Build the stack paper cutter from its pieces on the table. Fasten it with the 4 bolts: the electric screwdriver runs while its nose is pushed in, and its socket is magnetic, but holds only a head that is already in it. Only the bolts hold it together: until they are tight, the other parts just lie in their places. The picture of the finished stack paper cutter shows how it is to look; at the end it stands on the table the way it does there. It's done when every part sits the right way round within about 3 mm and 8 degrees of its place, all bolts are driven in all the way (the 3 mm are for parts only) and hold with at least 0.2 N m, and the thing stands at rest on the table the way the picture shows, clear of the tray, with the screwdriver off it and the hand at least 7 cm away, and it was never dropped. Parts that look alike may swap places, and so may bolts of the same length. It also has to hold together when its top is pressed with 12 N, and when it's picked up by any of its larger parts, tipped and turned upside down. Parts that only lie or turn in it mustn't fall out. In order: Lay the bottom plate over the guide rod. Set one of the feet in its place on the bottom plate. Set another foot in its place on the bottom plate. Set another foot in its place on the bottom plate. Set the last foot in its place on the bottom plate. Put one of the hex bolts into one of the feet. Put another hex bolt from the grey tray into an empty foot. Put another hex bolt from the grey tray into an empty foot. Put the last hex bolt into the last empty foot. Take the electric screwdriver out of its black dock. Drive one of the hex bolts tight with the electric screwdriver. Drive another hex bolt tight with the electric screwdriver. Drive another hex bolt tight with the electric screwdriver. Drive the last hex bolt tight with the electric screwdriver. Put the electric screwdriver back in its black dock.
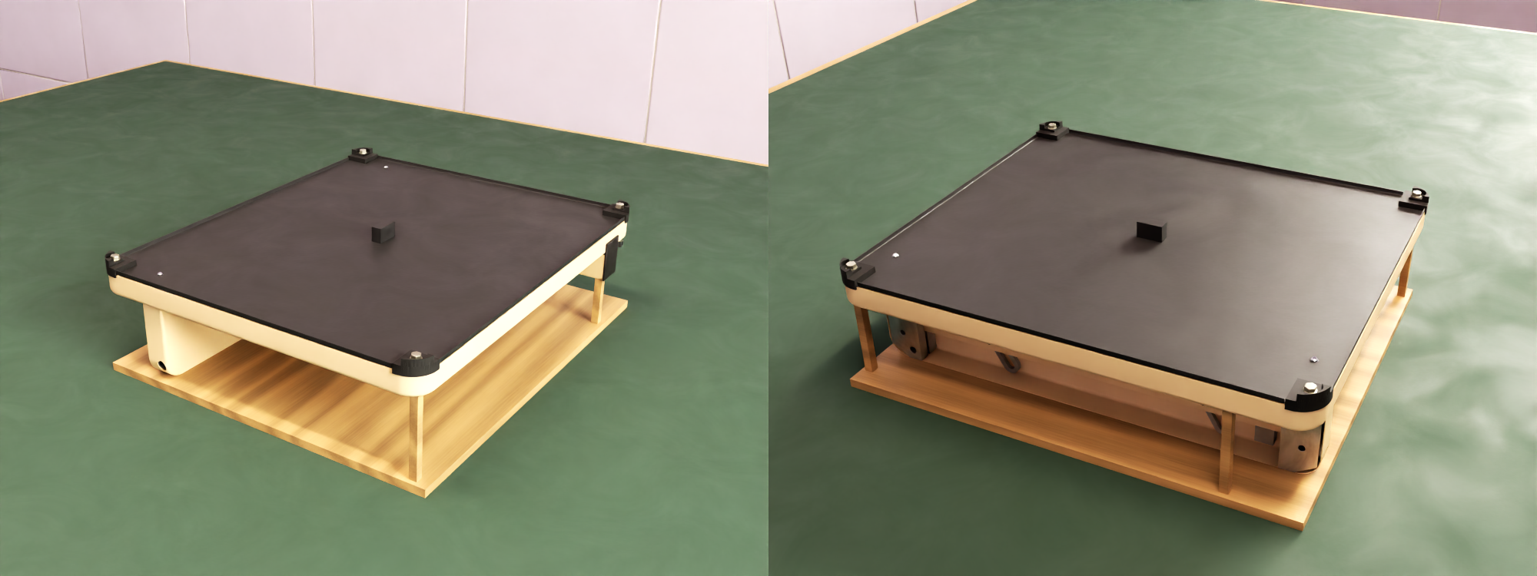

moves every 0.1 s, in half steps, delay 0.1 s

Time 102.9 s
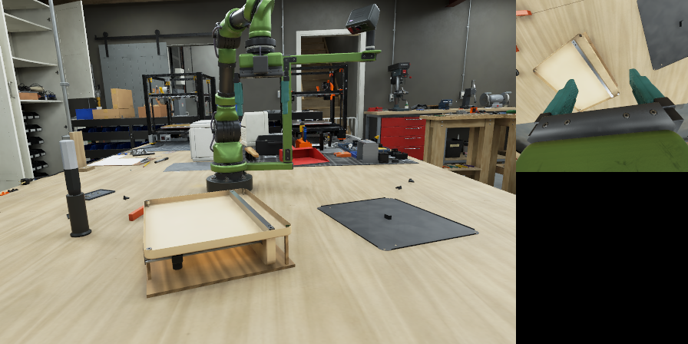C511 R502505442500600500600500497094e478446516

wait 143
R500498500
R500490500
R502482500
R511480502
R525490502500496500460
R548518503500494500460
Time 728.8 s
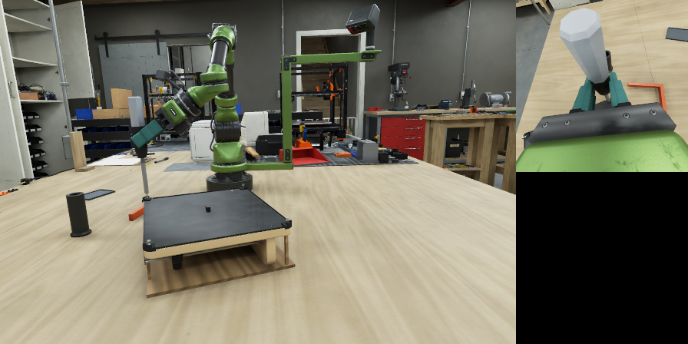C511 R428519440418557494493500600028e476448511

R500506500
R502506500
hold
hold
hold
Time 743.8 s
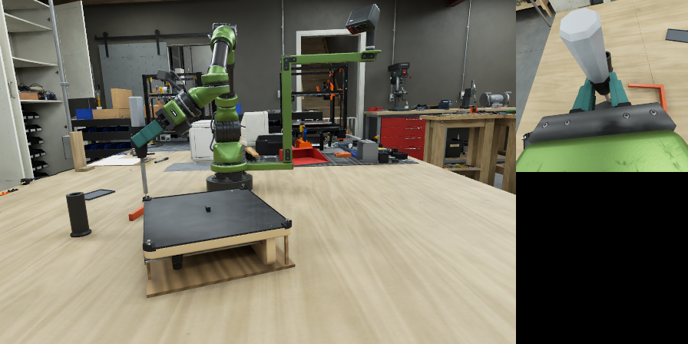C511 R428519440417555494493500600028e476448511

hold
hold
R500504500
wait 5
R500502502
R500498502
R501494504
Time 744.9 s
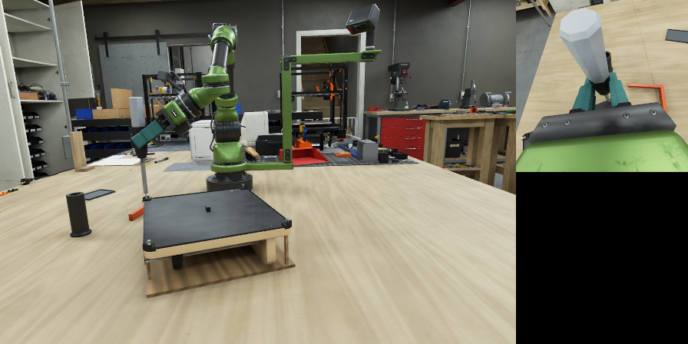C511 R428519440417555494493500600028e476448511

R501488506
R503488512
R504492518
R504496518
R503498514
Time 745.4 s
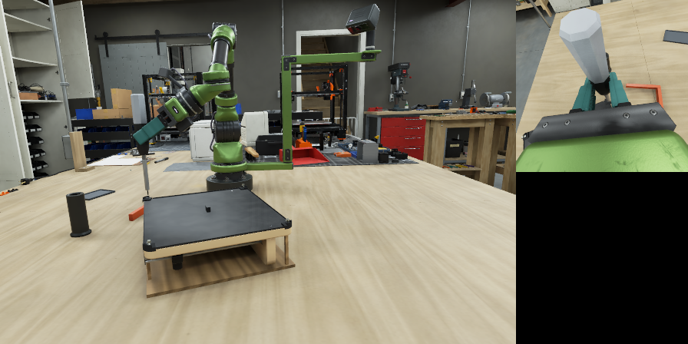C511 R428517443417555494493500600028e476447514

hold
R500498502
hold
hold
hold
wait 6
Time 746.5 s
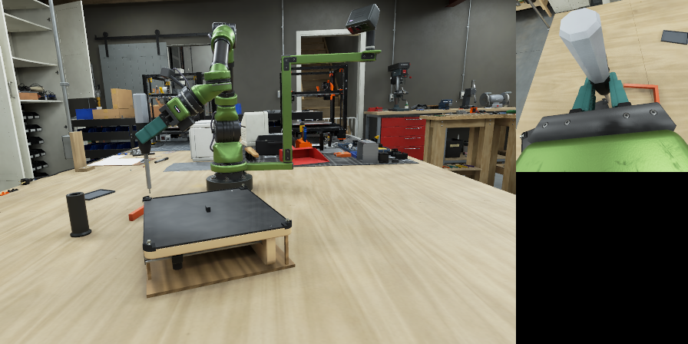C511 R429517445417555494493500600028e476446516

hold
hold
hold
hold
hold
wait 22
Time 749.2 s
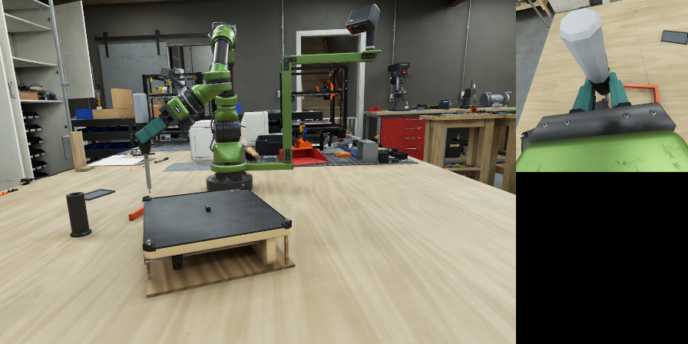C511 R429517445417555494493500600028e476446516

hold
hold
hold
hold
hold
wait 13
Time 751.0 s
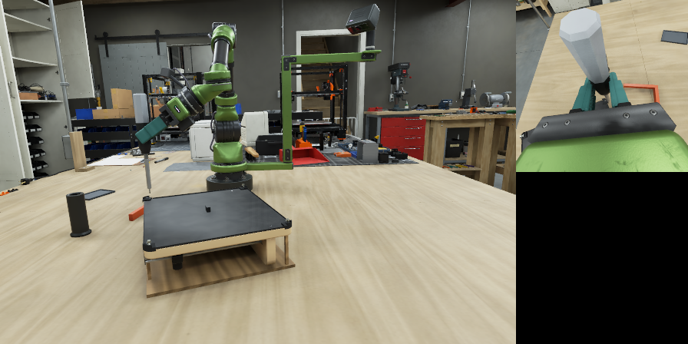C511 R429517445417555494493500600028e476446516

hold
hold
hold
hold
hold
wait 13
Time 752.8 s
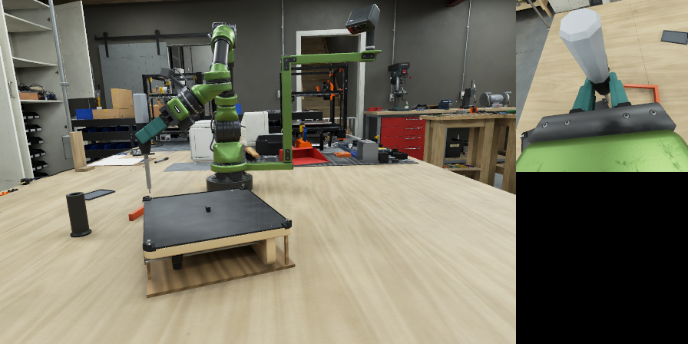C511 R429517445417555494493500600028e476446516

hold
hold
hold
hold
hold
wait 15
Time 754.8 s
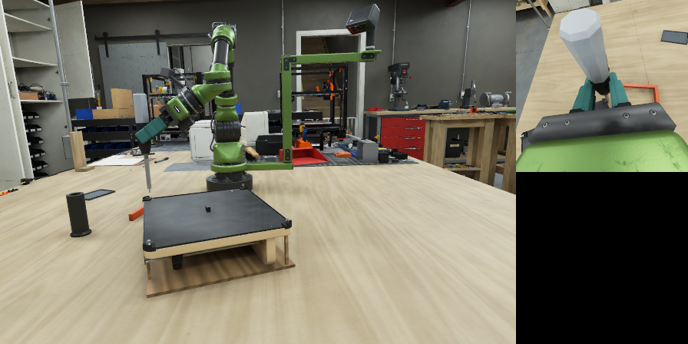C511 R429517445417555494493500600028e476446516

hold
hold
hold
hold
hold
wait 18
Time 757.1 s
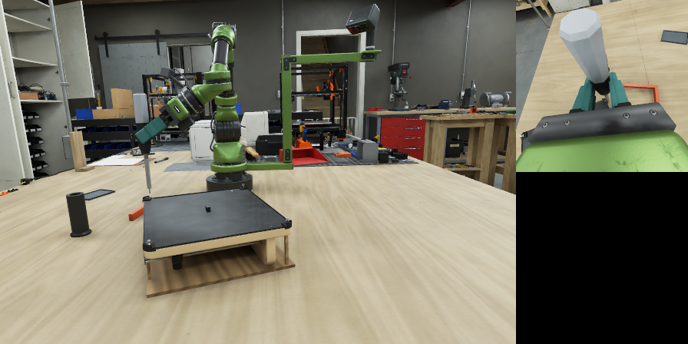C511 R429517445417555494493500600028e476446516

hold
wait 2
R500498500
R496498499
R492498500
R485502499
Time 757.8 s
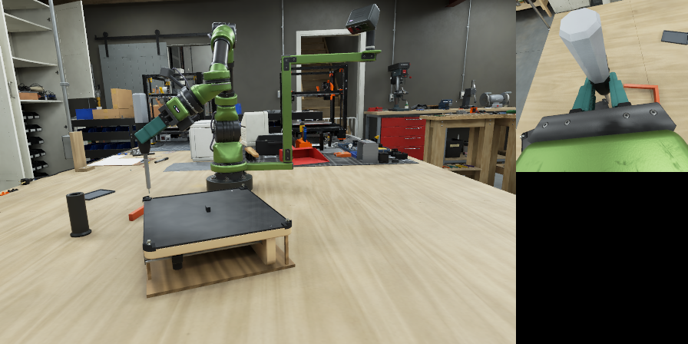C511 R428517445417555494493500600028e476446516

R481504498
R485512499
R494518499
R500524500
R502524500
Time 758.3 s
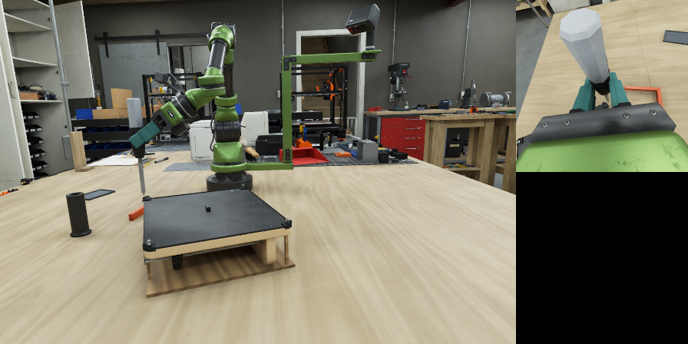C511 R425521444417555494493500600028e475447513

R502516498
R501508496
R503502493
R503500495
R503500495
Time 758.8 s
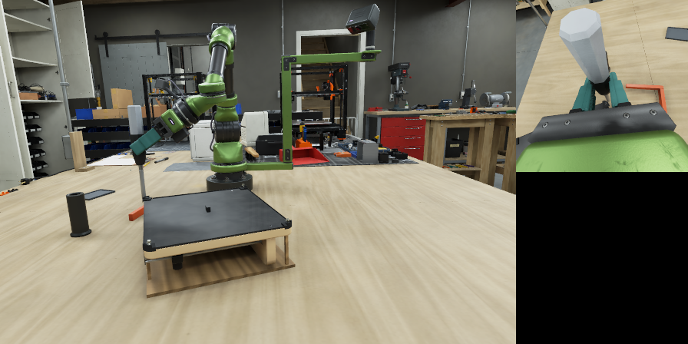C511 R425523443417555494493500600028e476448511

hold
R501498496
R501498496
R501498496
hold
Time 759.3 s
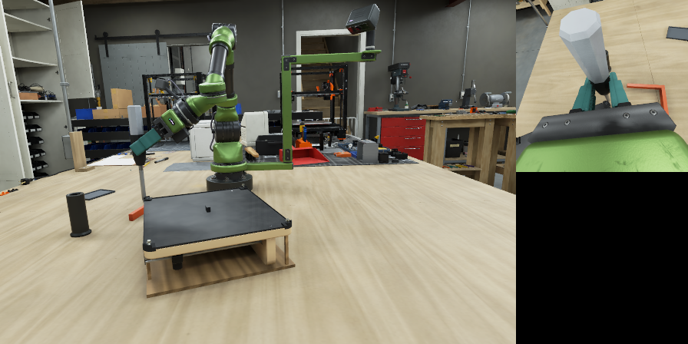C511 R426523442417555494493500600028e476448510

R502498498
R501500496
hold
R500498498
R498498498
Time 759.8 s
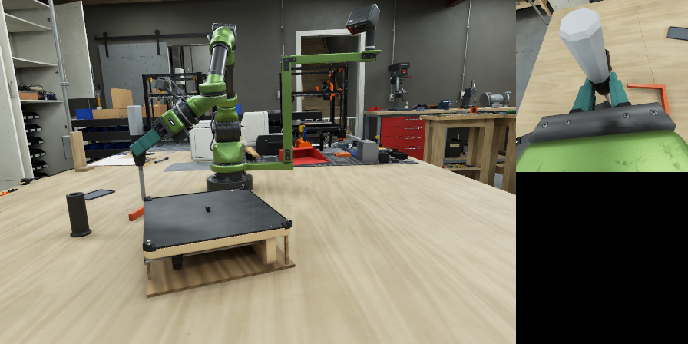C511 R426524442417555494493500600028e476448510

R496498501
R497496503
R497492503
R498482502
R501474504
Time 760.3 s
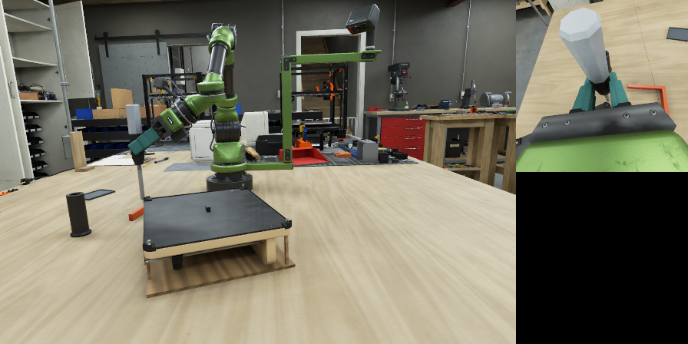C511 R425522442417555494493500600028e476448511

R505472503
R508476506
R514484509
R517494511
R516498509
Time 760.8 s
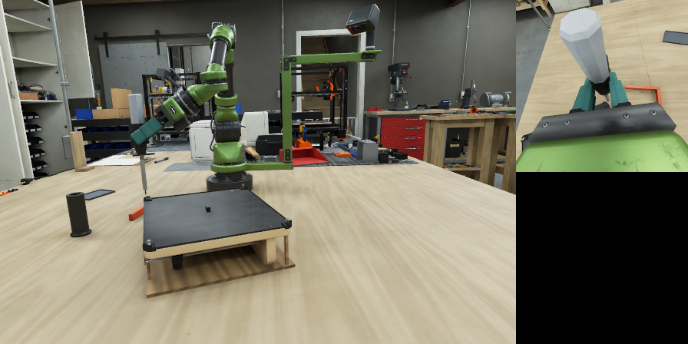C511 R427517444417555494493500600028e476447514

R512498506
hold
hold
hold
hold
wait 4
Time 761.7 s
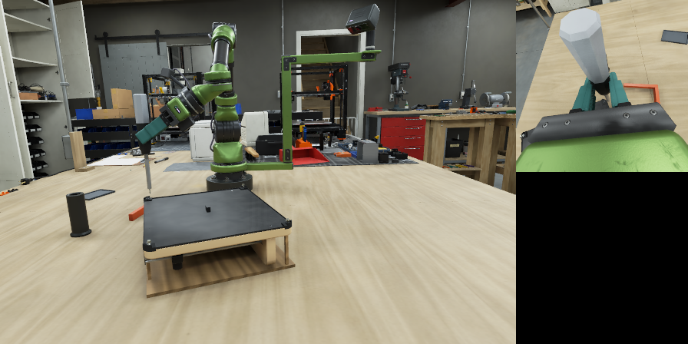C511 R429517445417555494493500600028e476446516

hold
hold
hold
hold
hold
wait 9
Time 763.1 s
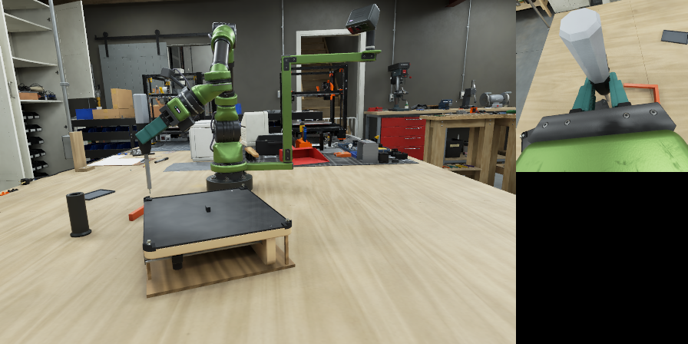C511 R429517445417555494493500600028e476446516

hold
hold
hold
hold
hold
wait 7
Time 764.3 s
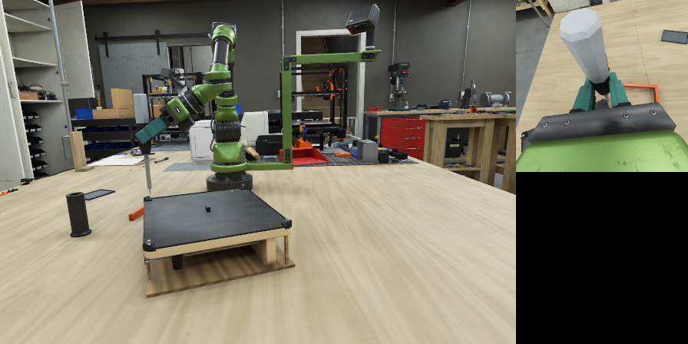C511 R429517445417555494493500600028e476446516

hold
hold
hold
hold
hold
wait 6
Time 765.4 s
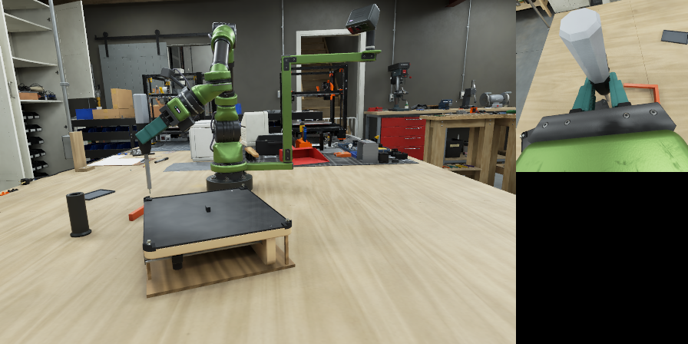C511 R429517445417555494493500600028e476446516

hold
hold
hold
hold
hold
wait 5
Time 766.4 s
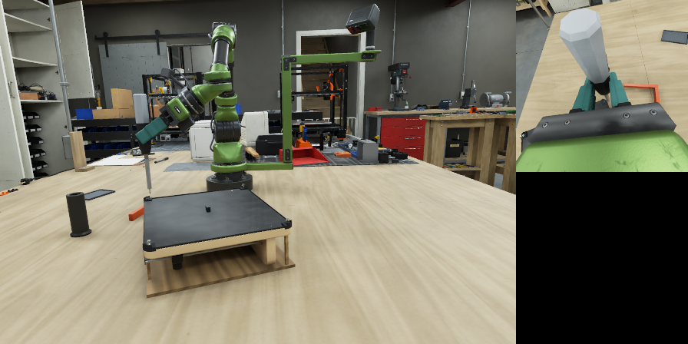C511 R429517445417555494493500600028e476446516

hold
hold
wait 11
R500500500
R500500498
R501500494
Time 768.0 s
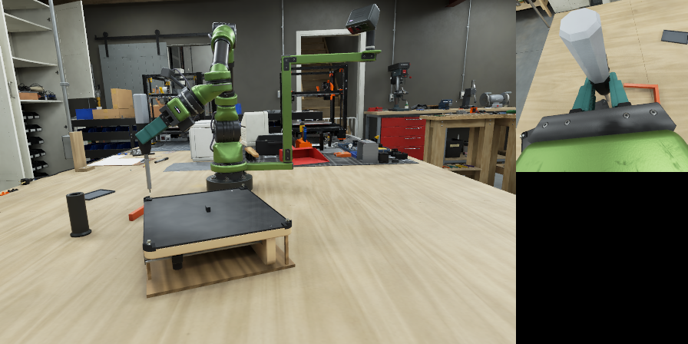C511 R429517445417555494493500600028e476446515

R500500490
R499502486
R497502486
R497500488
R498498492
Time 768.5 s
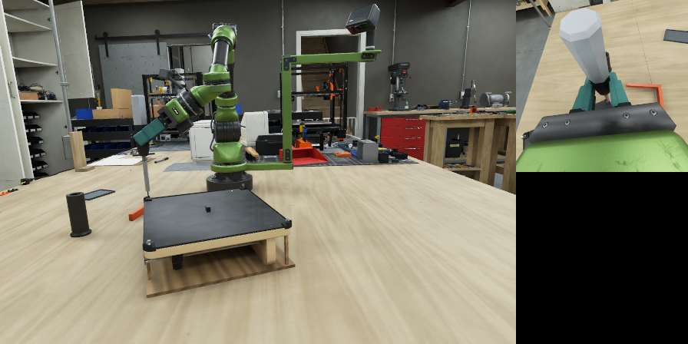C511 R428518441417555494493500600028e476447512

R501498496
hold
hold
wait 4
R500500498
R500504498
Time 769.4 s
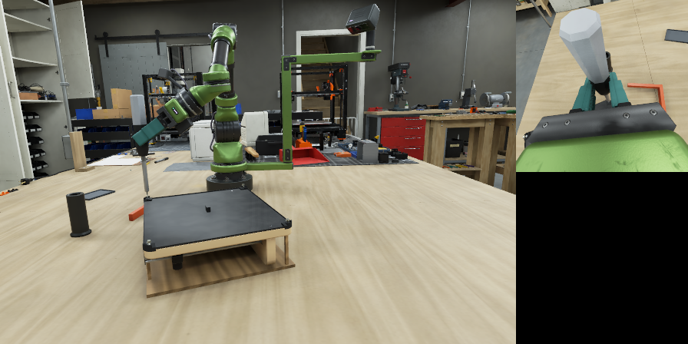C511 R429518441417555494493500600028e476448512

hold
hold
hold
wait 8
R500504500
R500508500
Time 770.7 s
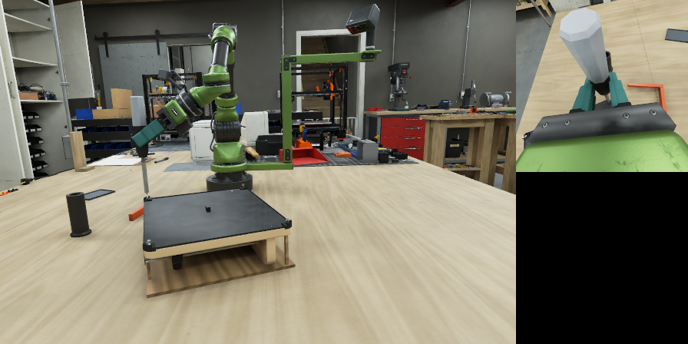C511 R428518441417555494493501600028e476448511

R500508502
hold
hold
R500504500
hold
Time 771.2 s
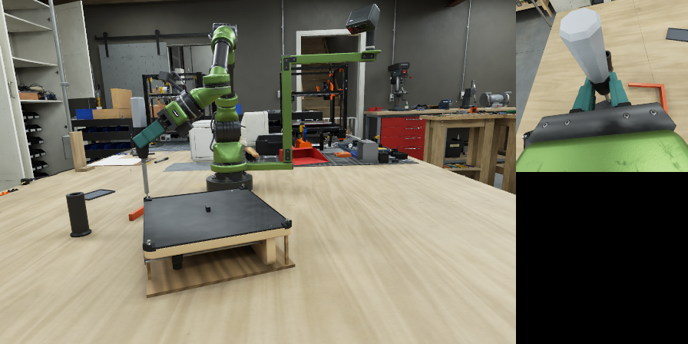C511 R429519440417555494493501600028e477448511

hold
hold
hold
hold
hold
hold
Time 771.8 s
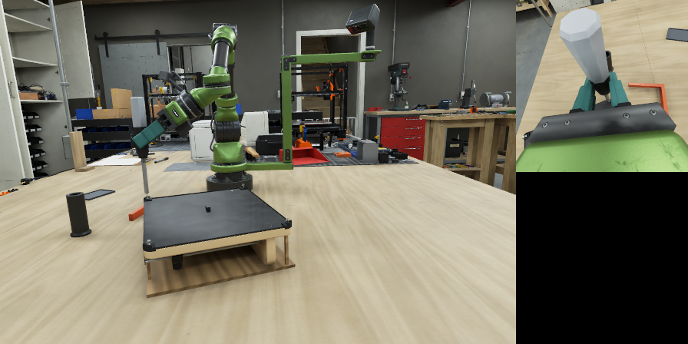C511 R429519440417555494493501600028e477448511

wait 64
R498502502
R498498502
R498496500
hold
hold
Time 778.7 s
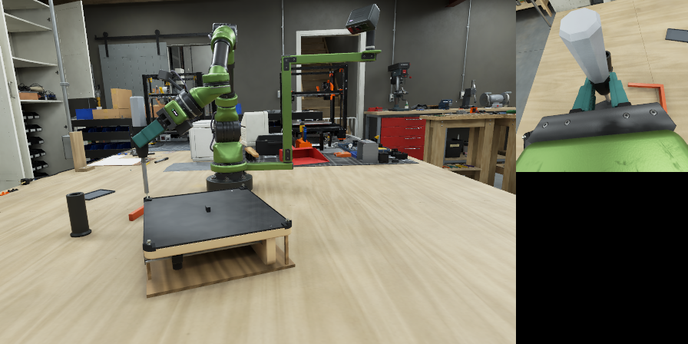C511 R428519440417555494493500600028e477448511

hold
R502498500
hold
hold
R500498500
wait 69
R500500502
hold
hold
hold
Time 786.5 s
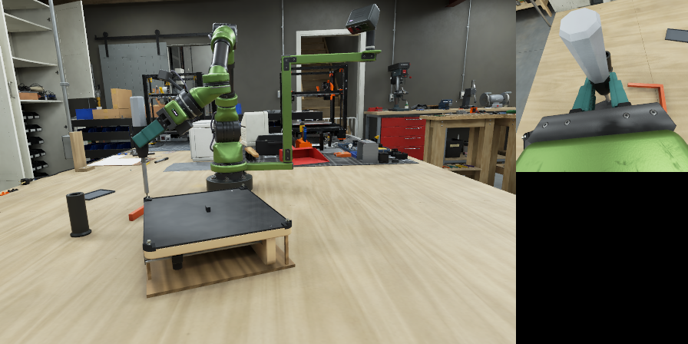C511 R428519441417555494493500600028e477448511

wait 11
R502502502
R502504502
R502504500
R500502500
hold
hold
hold
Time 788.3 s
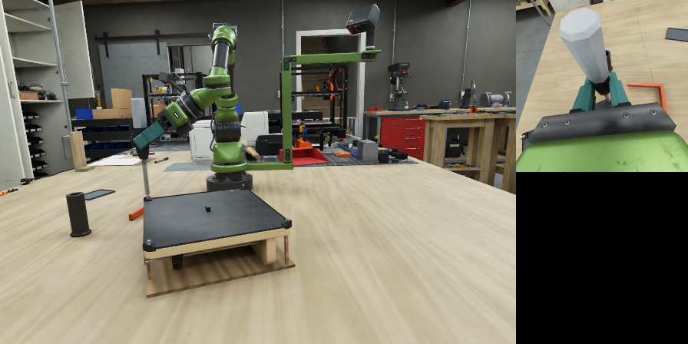C511 R429520441417555494493500600028e477448511

hold
hold
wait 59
R500502498
hold
hold
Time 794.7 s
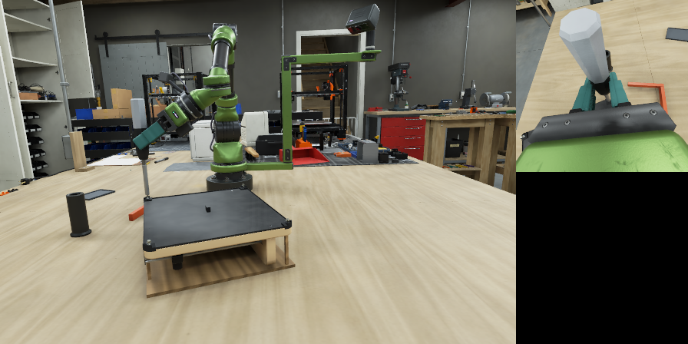C511 R429520441417555494493500600028e477448511

hold
hold
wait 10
R500500500
R500502500
R500504500
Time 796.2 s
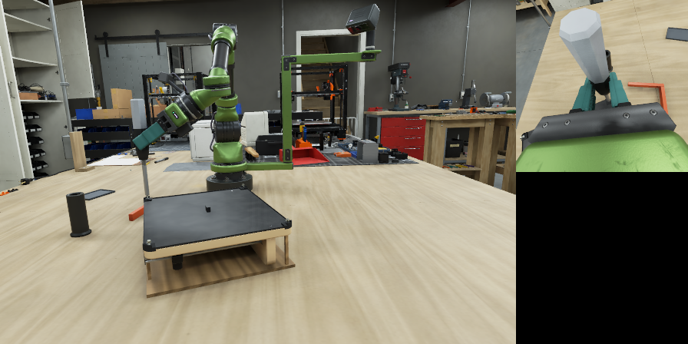C511 R428520441417555494493500600028e477448511

hold
R500500500
R500500500
hold
hold
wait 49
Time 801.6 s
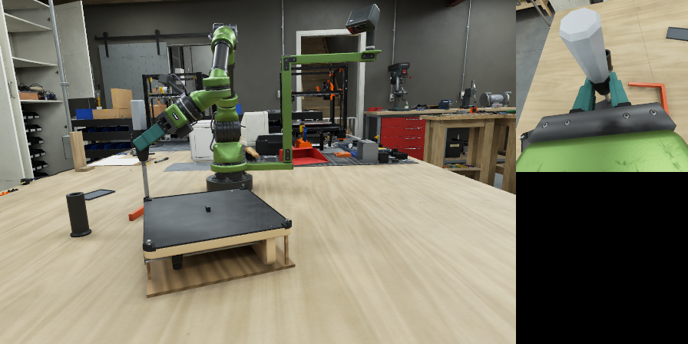C511 R428521441417555494493501600028e477448510

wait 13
R500502500
hold
R500504500
R500506500
hold
hold
R498504500
R498506500
hold
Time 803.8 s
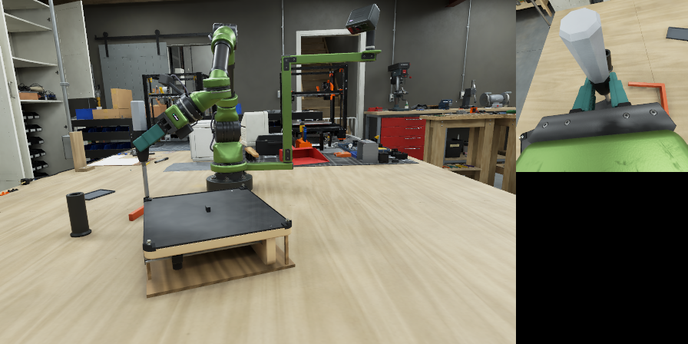C511 R428521440417555494493500600028e477448510

hold
R500506500
hold
R500506500
hold
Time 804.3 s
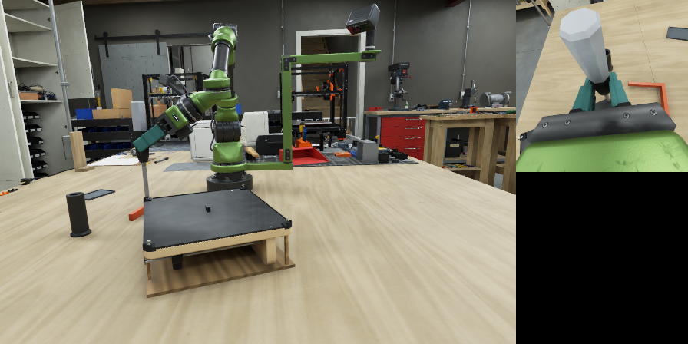C511 R429521440417555494493500600028e477448510

R498508500
hold
hold
R500506500
hold
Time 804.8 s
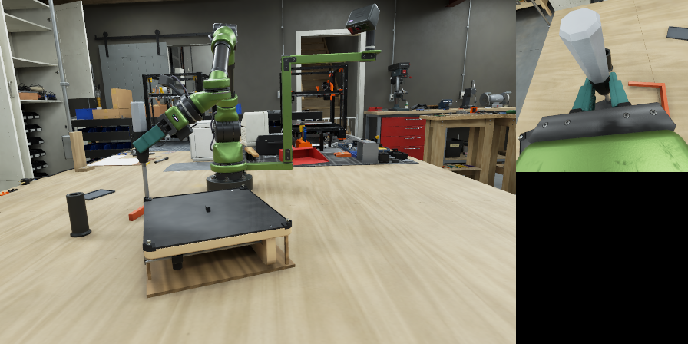C511 R428522440417555494493500600028e477448510

hold
hold
hold
R500508500
hold
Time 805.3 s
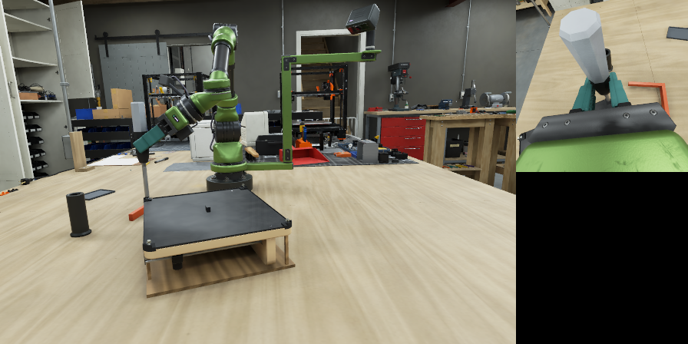C511 R429522440417555494493500600028e477449510

hold
R498508500
hold
hold
hold
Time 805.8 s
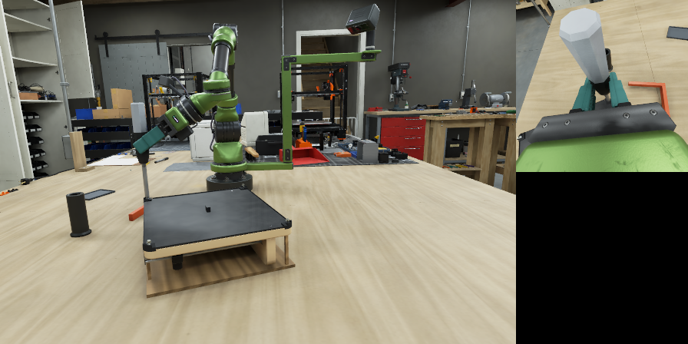C511 R428522440417555494493500600028e477449509

hold
hold
hold
hold
hold
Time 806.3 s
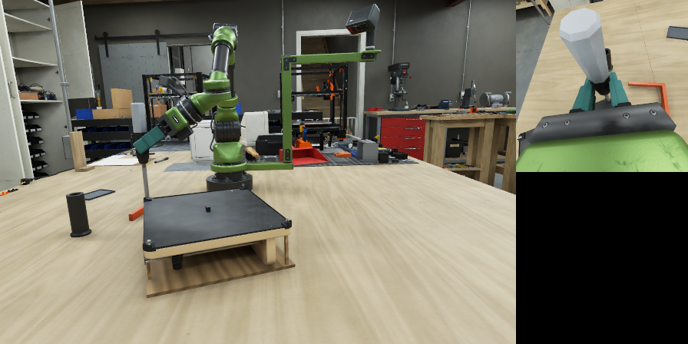C511 R428522440417555494493500600028e477449509

R498508500
hold
hold
hold
hold
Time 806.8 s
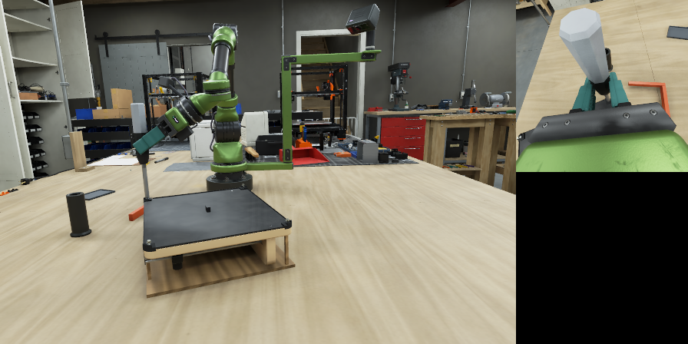C511 R428522440417555494493500600028e477449509

hold
R500508502
hold
hold
hold
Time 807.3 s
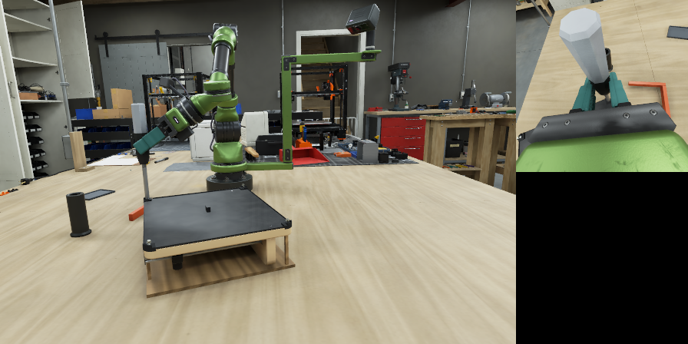C511 R429522441417555494493501600028e477449509

hold
hold
hold
hold
R500508500
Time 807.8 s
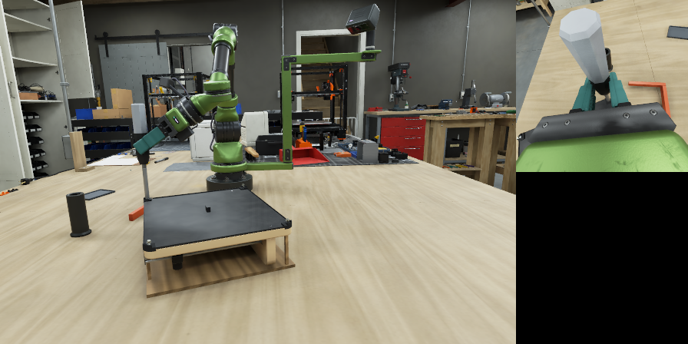C511 R429523440417555494493501600028e477449509

hold
hold
hold
hold
hold
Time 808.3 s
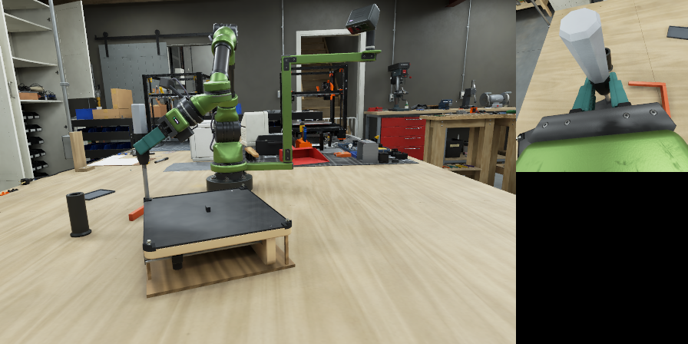C511 R429523440417555494493500600028e477449509

R498506500
hold
R498508500
hold
hold
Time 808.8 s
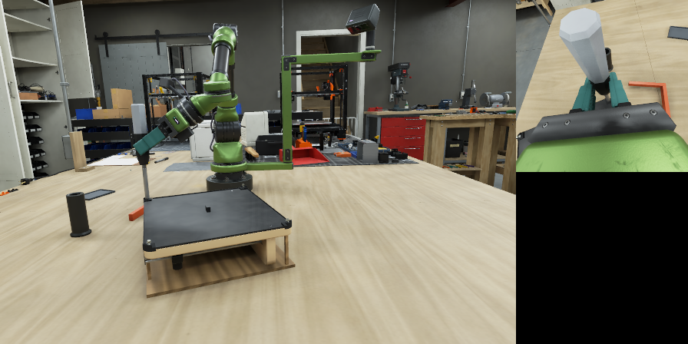C511 R429523440417555494493500600028e477449509

hold
hold
hold
hold
hold
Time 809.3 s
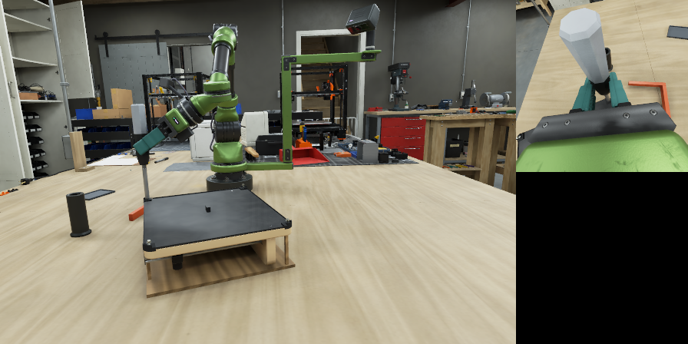C511 R429523440417555494493500600028e477449509

hold
hold
hold
hold
hold
